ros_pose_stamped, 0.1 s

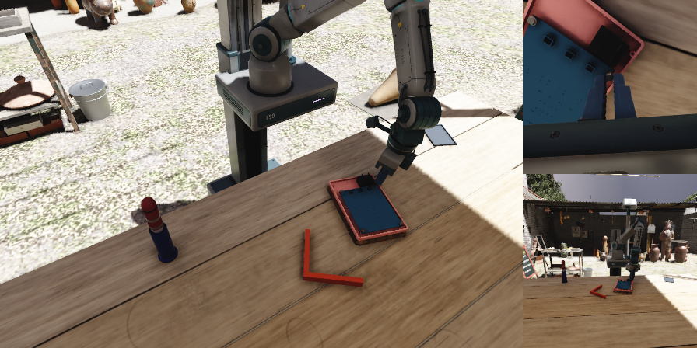R 557 52 68, -13 -6 -99, -38 92 0, 8. Base. Camera 940 -530 688, -63 35 -69, 50 87 -2
pose: {position: {x: 0.5573, y: 0.0523, z: 0.0678}, orientation: {x: 0.193, y: -0.978, z: 0.016, w: 0.071}}
gripper: {position: 0.0082}
base: {forward: 0.0000, left: 0.0000, turn_left: 0.000}

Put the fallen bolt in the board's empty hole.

pose: {position: {x: 0.5569, y: 0.0518, z: 0.0603}, orientation: {x: 0.195, y: -0.978, z: 0.016, w: 0.069}}
gripper: {position: 0.0002}
